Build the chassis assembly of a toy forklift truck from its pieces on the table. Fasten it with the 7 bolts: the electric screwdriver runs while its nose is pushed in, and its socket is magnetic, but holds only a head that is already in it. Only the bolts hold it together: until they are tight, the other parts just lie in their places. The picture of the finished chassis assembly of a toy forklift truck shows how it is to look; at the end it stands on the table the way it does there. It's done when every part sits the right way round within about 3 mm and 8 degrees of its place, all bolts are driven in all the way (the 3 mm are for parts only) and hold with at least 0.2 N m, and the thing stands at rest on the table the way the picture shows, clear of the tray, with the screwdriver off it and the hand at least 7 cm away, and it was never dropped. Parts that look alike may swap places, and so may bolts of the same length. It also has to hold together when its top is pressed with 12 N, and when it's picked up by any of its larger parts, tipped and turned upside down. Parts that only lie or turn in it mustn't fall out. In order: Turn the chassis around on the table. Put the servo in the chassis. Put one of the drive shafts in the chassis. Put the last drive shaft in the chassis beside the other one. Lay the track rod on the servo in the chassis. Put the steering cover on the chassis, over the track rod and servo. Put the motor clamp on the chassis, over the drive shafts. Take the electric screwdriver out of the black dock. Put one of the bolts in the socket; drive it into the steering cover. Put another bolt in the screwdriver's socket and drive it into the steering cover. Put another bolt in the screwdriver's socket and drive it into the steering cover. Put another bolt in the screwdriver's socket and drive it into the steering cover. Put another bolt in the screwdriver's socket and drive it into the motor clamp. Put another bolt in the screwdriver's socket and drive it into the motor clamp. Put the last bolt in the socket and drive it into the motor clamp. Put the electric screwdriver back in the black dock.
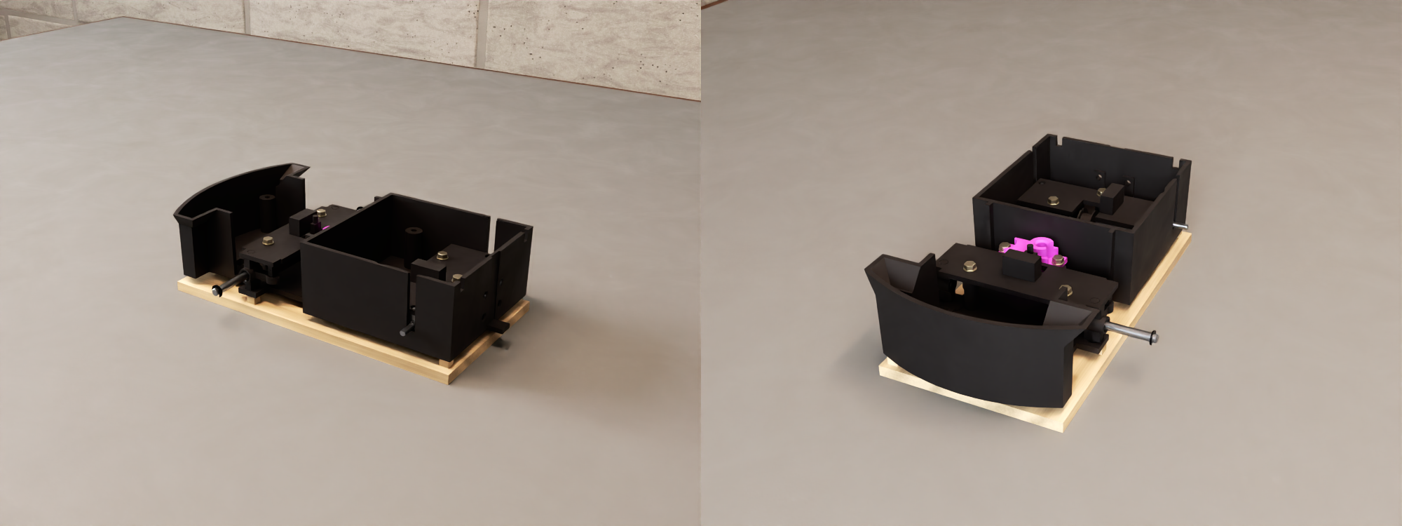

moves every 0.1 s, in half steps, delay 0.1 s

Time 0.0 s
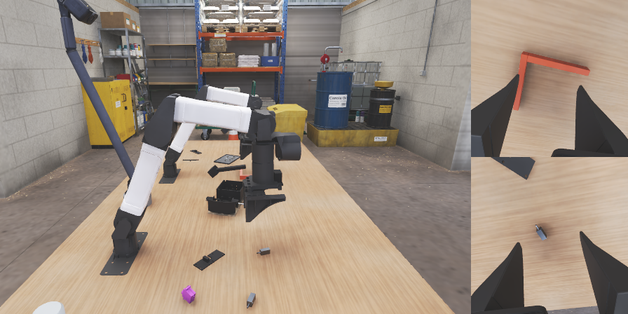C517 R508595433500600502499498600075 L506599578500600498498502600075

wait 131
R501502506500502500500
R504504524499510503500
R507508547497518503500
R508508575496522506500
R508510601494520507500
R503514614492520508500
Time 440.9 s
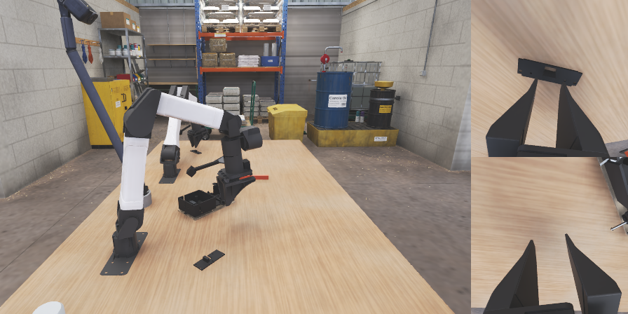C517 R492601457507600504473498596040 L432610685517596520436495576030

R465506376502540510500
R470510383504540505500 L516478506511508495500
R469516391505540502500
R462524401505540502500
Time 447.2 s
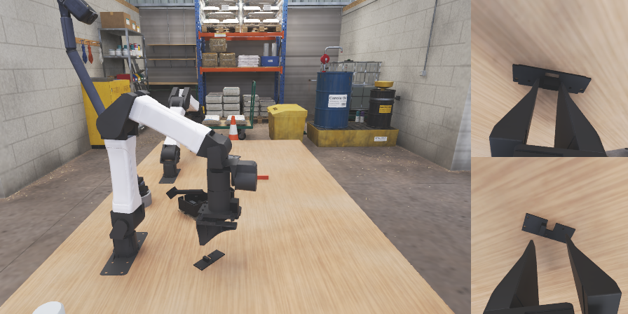C517 R480608421498600502520498598040 L434617687516596521437493578022

L499498503502500499496
L499498503
L499498503502500499496
hold
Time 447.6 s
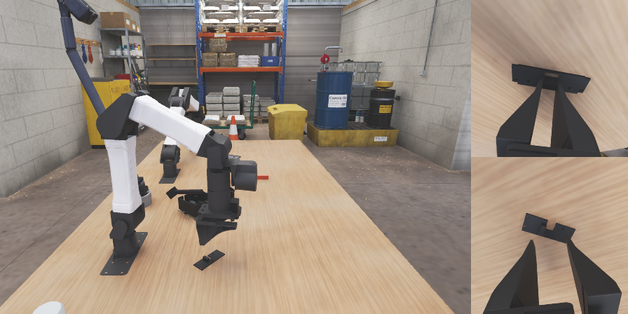C517 R480608421498600502520498598040 L434617687516596522437493578017

hold
hold
L501498502500500500496
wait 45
L501480497500498500500
L503458492500494500500
L515440485500492500500
L532424482500488500500
L562412476501490497500
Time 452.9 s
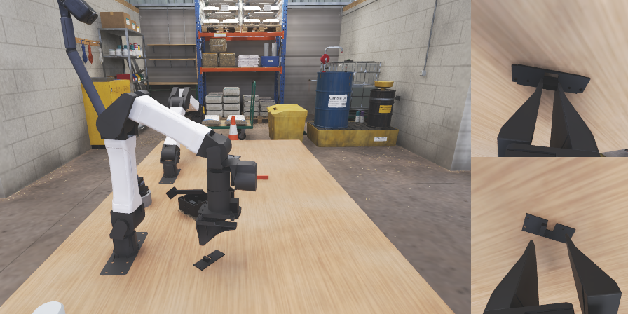C517 R480608421498600502520498598040 L434617686516597520437495577017

L591406468503492497500
L612408457500494496500
L620414449498492496500
L618424441496490495500
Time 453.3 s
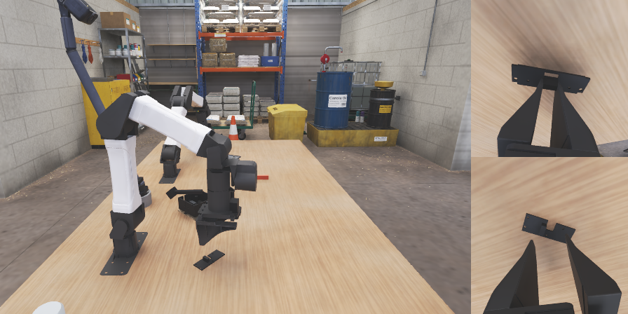C517 R480608421498600502520498598040 L445609683518596519436497576017

L614434432496490495500
L608438422494488496500
L604440417494488496500
L603434415497488497500
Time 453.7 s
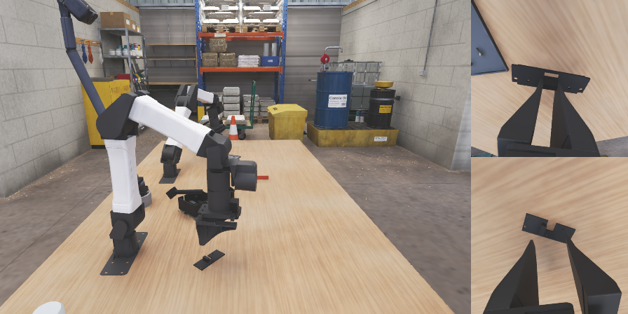C517 R480608421498600502520498598040 L464604674521597515436501577017

L601432416497488497500
L597436411498488496500
L591442407497488497500
L586446401497488497500
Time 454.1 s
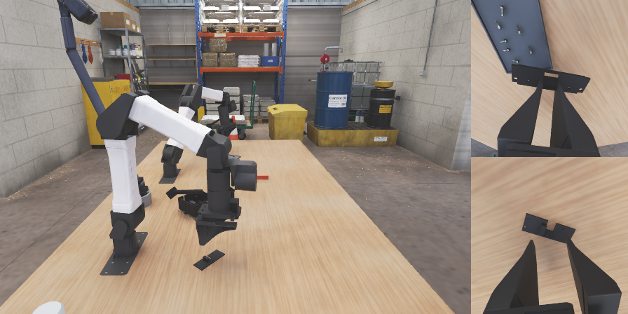C517 R480608421498600502520498598040 L481599662522597511436506576017

L583448399495488498500
L579448395497488497500
L571452392497488497500
L563460387497488497500
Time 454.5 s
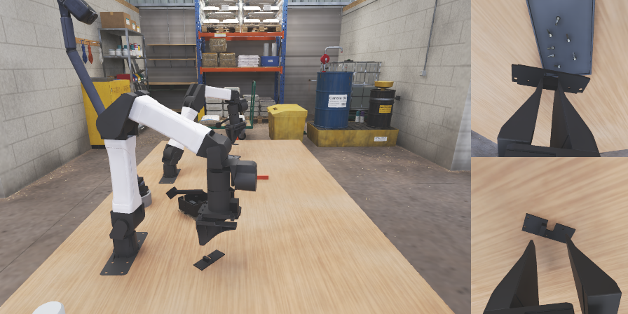C517 R480608421498600502520498598040 L496596644523597506435510576017

L555462383495488498500
L549464379495488498500
L543468375494488501500
L533474369493488503500
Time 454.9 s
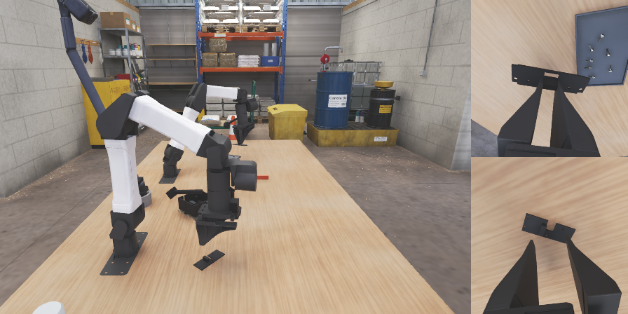C517 R480608421498600502520498598040 L506594630524597503435514575017

L521482365492488508500
L510486361493488509500
L504488361491488510500
L502486362493486509500
